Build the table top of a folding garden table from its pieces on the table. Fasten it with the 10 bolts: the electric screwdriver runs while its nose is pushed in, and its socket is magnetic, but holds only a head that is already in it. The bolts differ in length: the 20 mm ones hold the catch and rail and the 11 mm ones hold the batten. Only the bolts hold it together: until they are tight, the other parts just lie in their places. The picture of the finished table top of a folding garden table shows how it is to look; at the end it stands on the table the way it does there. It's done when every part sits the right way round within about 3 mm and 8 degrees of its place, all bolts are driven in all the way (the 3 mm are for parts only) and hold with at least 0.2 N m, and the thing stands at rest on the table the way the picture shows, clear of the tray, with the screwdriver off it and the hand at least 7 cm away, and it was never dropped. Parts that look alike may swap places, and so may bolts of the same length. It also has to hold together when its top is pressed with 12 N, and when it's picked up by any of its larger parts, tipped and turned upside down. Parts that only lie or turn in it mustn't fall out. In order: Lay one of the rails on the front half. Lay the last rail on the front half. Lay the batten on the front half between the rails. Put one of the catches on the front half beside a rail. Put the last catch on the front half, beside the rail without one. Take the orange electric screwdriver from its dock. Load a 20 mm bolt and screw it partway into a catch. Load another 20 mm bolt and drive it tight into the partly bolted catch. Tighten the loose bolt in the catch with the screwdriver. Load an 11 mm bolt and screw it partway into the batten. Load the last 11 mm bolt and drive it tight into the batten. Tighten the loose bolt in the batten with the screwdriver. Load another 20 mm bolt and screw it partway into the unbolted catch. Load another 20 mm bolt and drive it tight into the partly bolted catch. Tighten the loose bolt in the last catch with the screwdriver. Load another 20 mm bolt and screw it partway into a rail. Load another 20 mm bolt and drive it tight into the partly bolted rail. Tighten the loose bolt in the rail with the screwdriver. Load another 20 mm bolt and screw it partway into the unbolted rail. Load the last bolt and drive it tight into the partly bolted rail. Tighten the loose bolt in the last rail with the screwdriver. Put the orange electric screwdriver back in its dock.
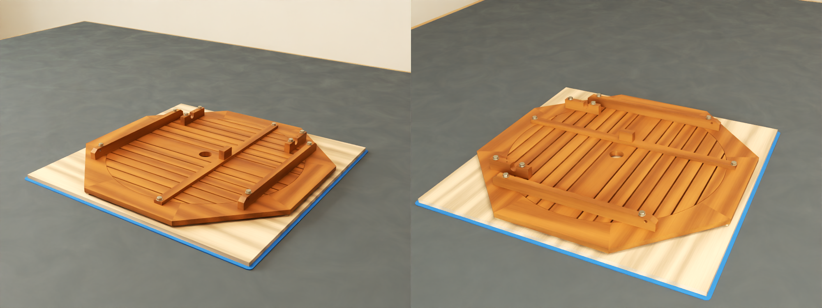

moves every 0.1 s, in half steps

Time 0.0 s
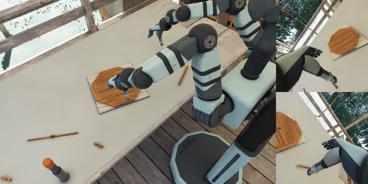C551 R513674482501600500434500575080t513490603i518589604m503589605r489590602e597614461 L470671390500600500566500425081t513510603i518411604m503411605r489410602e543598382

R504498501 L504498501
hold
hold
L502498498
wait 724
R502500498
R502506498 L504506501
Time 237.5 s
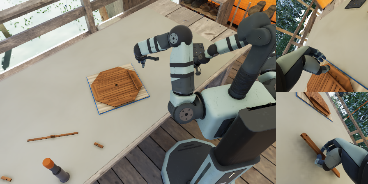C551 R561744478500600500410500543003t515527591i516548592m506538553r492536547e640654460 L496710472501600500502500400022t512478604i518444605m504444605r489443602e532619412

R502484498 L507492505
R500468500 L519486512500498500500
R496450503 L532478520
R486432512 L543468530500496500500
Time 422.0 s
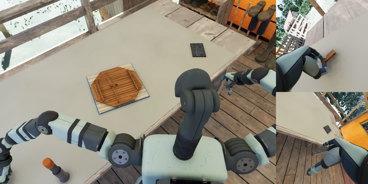C551 R606710425500600500489500599061t513489603i513589604m506537562r492534555e643648342 L332743318501600500527500596003t514473590i515451591m505462553r492464547e405664348

R498500500498502500500t500508501i500492501 L504476501
R496498499498504502500t500511501i500491501 L509462507502504498500
R496498499496504503500t500510500i500490500 L514456518503510494500
R492500499496504503500t500507499i500490500 L524462533505518489500
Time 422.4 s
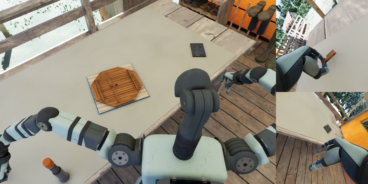C551 R605710425499600498492502600043t513501606i513578605m506537562r492534555e642647344 L334737321503600501530498595003t514473590i515452591m505462553r492464547e407658349

R488500498494506503500t500506499i500489500 L532474548508526483500
R484500500493508505500t499507500i499489500 L535480557509530481500
R482498500491508507500t500510500i500489500 L537482559511530479500
R480498499491508507500t500510500i500489500 L536484561511530479500
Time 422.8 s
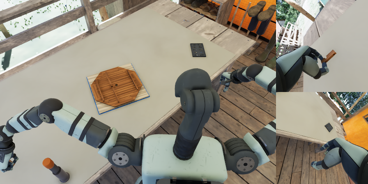C551 R601710426495600493497507600028t513509605i513564605m506537562r492534555e639644347 L341732333517598506548487586003t514473590i515452591m505462553r492464547e412648352

R478498501489510507500t500509500i500495500 L536482561510530481500
R474500501489512509500t500509500i500496500 L539482559510530481500
R472500500489512509500t500502499i500495499 L539484559510532481500
R474500501489512509500t500505499i501490498m500500498r500500498 L539484557510532481500
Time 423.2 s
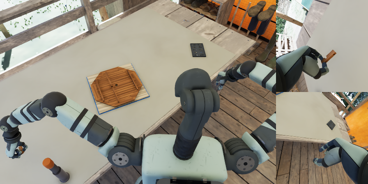C551 R596710426489598486503514599016t513519605i513558605m506537562r492534555e634642352 L349729345530595507562475574003t514473590i515452591m505462553r492464547e417642354

R474498501487512508500t501509498i502488497m500500497 L539484557510530481500
R476498501489512509500i501491498r500500497 L539484557510530481500
R476498501489510507500i500496499m500500497 L543486558510532483500
R476498499489510507500t499496501i498510502m499500502r500500502 L545488558510532483500
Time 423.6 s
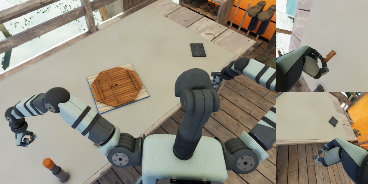C551 R589710426481596478512525596001t514527603i514545603m506537559r492534552e630640356 L359726359546589504574459553003t514473590i515452591m505462553r492464547e421638355

R476498499489512509500r500500503 L545488556510532483500
R476498501489512509500i499509502m500499503 L548490553510532483500
R476498501487512508500m500500501 L548490551512532485500
R476498501487512508500 L548492551512532485500
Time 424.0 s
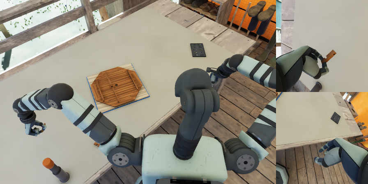C551 R583710427473592471518535592011t513522604i513556605m505536562r492534555e626639360 L369724371557582498579446530003t514473590i515452591m505462553r492464547e425634357

R474498499489510509500 L548494553512532485500
R474500499489512509500 L548496549512532487500
R476500499489512507500 L548496547512532487500
R476498501489512507500 L550496547512532487500
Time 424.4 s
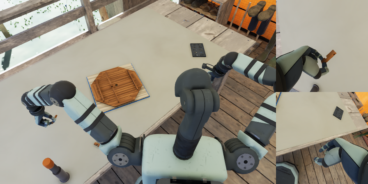C551 R578709427466588466523543587012t513522604i513556605m505537562r492534555e622639364 L378723381562578491578438509003t514473590i515452591m505462553r492464547e427632357

R476498501489510509500 L551496545514532488500
R476498501489512509500 L551496545514534488500
R476500499489512509500 L552496547513534490500
R474500499489512509500 L555498545513532490500
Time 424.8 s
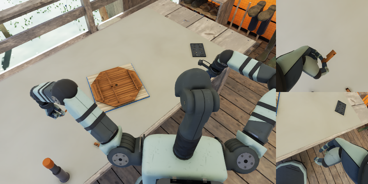C551 R571709427457582462529552580012t513522604i513556605m505537562r492534555e618639368 L391722392566573481570431481003t514473590i515452591m505462553r492464547e429631358

R474500499489510509500 L555500543513532490500e510500515
R476500499489512509500 L555498541513534490500
R478500499487512508500 L555496539515534490500
R476498499487512508500 L556496537515532490500
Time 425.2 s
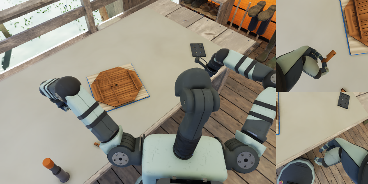C551 R565709427448575459532561572012t513522604i513556605m505537562r492534555e616640371 L403722402565570471557430457003t514473590i515452591m505462553r492464547e431631361

R474498499489510507500 L554498537515532492500
R474498501489510507500 L556498535515532492500
R476498501489512509500 L558498536515532492500
R478498499489512509500 L558498534517532492500
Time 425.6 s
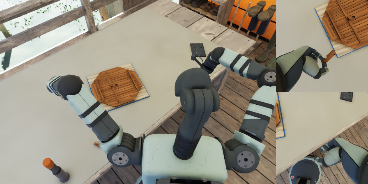C551 R559709428441568457534569564012t513522604i513556605m505537562r492534555e612642374 L414722410562570464539432438003t514473590i515452591m505462553r492464547e433631363

R476498497489512509500 L558498532517532492500
R474498499489512509500 L557500529517532492500
R474500499489512509500 L557500527517532492500
R474500501489512509500 L557500527517532492500
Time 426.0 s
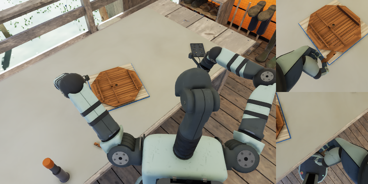C551 R554708428434562457535576556012t513522604i513556605m505537562r492534555e610644376 L425722416557571459521439424003t514473590i515452591m505462553r492464547e434632365

R474500499489510509500 L557498526517532494500
R474500497489510509500 L559496524519532494500
R476500497489512509500 L562494522521532495500
R476500497487512506500 L558494520519530494500
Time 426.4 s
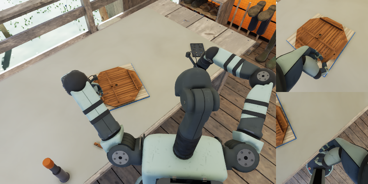C551 R548708428427553458534582546012t513522604i513556605m505537562r492534555e609647379 L437722421550574455498449414003t514473590i515452591m505462553r492464547e436632368

R476498497487512506500 L556494517519530494500
R474498499489512509500 L555494515519530492500
R476500499489512509500 L557492515521530493500
R476500497489512509500 L557494513521530495500
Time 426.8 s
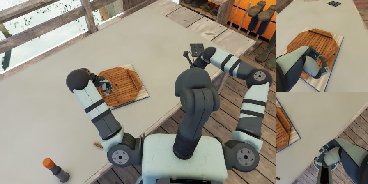C551 R541708428420544461533589533012t513522604i513556605m505537562r492534555e607650381 L450721426542579456473465410003t514473590i515452591m505462553r492464547e439633371

R474498499489512509500 L557494513521530495500
R474498499489510509500 L557492511521530495500
R474500499489510509500 L557492511523530495500
R474500497489512509500 L557492511523530495500
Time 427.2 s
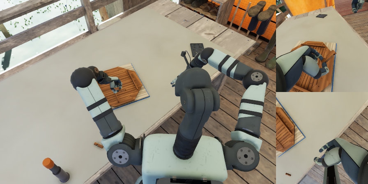C551 R535708429414536464529593523012t513522604i513556605m505537562r492534555e606653383 L462720429536585460452480415003t514473590i515452591m505462553r492464547e442633373

R474498497489512509500 L557492511523530495500
R474500499489512509500 L554490507523528495500
R472500498489512509500 L552488503523528495500
R472500496489512507500e490528513 L552488503523528495500
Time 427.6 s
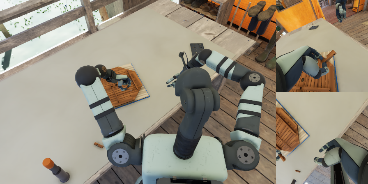C551 R529708429409528469525596512012t513522604i513556605m505537562r492534555e605657385 L474718432531589468434496425003t514473590i515452591m505462553r492464547e445633376

R472500496489510507500 L552488503523528495500
R472502496489510507500 L554486501525528493500
R472500496491508507500 L553486499525528495500
R474500495493506505500 L553486499523528495500
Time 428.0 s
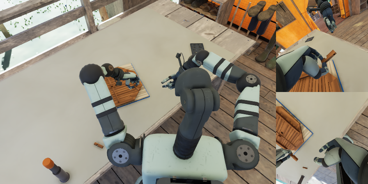C551 R522708429406521474521598502012t513522604i513556605m505537562r492534555e604662387 L485716433529593478420511442003t514473590i515452591m505462553r492464547e449633378

R477502493496506503500 L552488501523528495500
R477504493 L552488503525528493500
R479504493498502502500 L552486503523528495500
R481502493 L546488502521524495500
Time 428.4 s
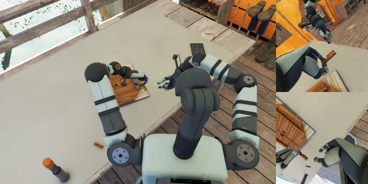C551 R517709428405519476519598499012t513522604i513556605m505537562r492534555e602664388 L496714434529595489410523463003t514473590i515452591m505462553r492464547e453634380

R485502494 L538490499519520496500
R485502494 L527494497512514498500
R485502492 L516494498506508499500
R485502494 L506496499504504499500
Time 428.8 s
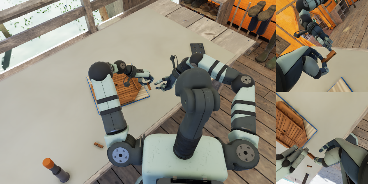C551 R513709427405518476519598499012t513522604i513556605m505537562r492534555e600665389 L502712434530595494407528476003t514473590i515452591m505462553r492464547e456634381

R485502494 L502498498
R491502495
R495500495
hold
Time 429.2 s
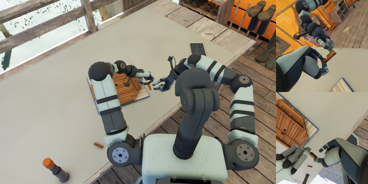C551 R511710427405519477519598499012t513522604i513556605m505537562r492534555e599665389 L502712434531595495407529477003t514473590i515452591m505462553r492464547e456635382

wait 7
R501500496
hold
hold
hold
hold
Lt500495498
hold
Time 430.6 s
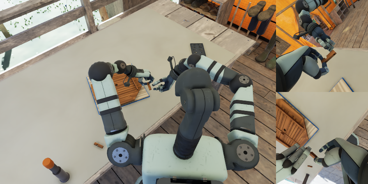C551 R511710427405518476519598499012t513522604i513556605m505537562r492534555e599665389 L502712434531595495407529476003t514473590i515452591m505462553r492464547e456635382

hold
hold
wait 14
R500498498502500500500
R497498496506500503500
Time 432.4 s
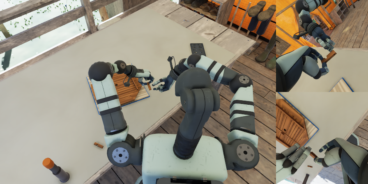C551 R510710427405518477519598500012t513522604i513556605m505537562r492534555e599665389 L502712434531595495407529476003t514473590i515452591m505462553r492464547e456635382

R491498493508498503500
R487500490508498501500
R483500490506498501500
R481502491
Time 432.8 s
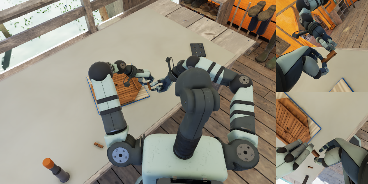C551 R507710425405518476518598505012t513522604i513556605m505537562r492534555e599666389 L502712434531595495407529476003t514473590i515452591m505462553r492464547e456635382

R487502494
R495500495 Lt500494498
hold
hold
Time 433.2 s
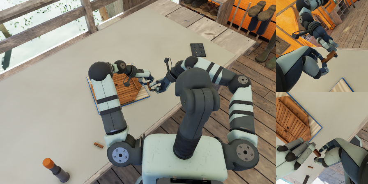C551 R505710425405518476518598505012t513522604i513556605m505537562r492534555e598666390 L502712434531595495407529476003t514473591i515452591m505462553r492464547e456635382

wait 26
R500500498
Rt500502500i500498500
R500500498t500504500i500496500
R500500498
Rt500504500i500496500
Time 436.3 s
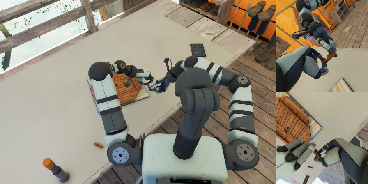C551 R505711425405518476518598505007t513525604i513553605m505537562r492534555e598667390 L502712434531595495407529476003t514473591i515452591m505462553r492464547e456635382

Ri500496500
Rt500503500i500496500
Rt500503500i501495500
Rt500503500i501495500
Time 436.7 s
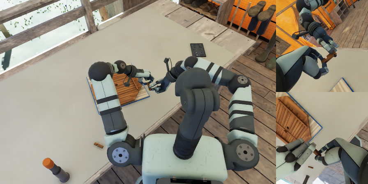C551 R505711425405518476518598505002t513528604i513549605m505537562r492534555e598667390 L502712434531595495407529476003t514473591i515452591m505462553r492464547e456635382

Rt500503500i501495500
Rt500499500i500498500
Rt500504499i500495498r500500499
Rt501507498i501493497m500500497r500500497
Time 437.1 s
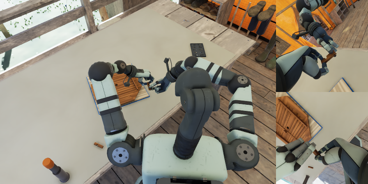C551 R505711425405518476518598505001t513528604i514546606m505537562r492534555e598667390 L502712434531595495407529476003t514473591i515452591m505462553r492464547e456635382

hold
Rt500508498
Rm500500497r500500498 Lt501494498
Ri501493498r500500498
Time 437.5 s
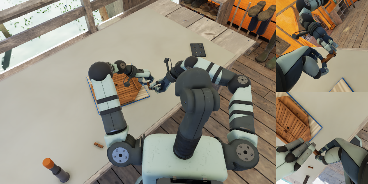C551 R505711425405518476518598505000t513530604i514546605m505537559r492534552e598667390 L502712434531595495407529476003t514473591i515452591m505462553r492464547e456635382

Rm500500497r500500498
Rm500500497r500500498
Rr500501498
hold
hold
Rt501507498r500501499
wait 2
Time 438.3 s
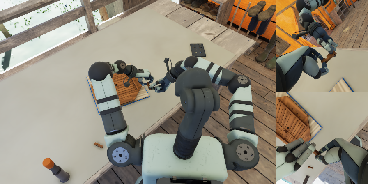C551 R505711425405518476518598505000t513530604i514546606m505537555r492535548e598667390 L502712434531595495407529476003t514473591i515452591m505462553r492464547e456635382

hold
hold
hold
hold
hold
Li501506497
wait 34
Lt501497499i501503498
Lt500499500i500501500
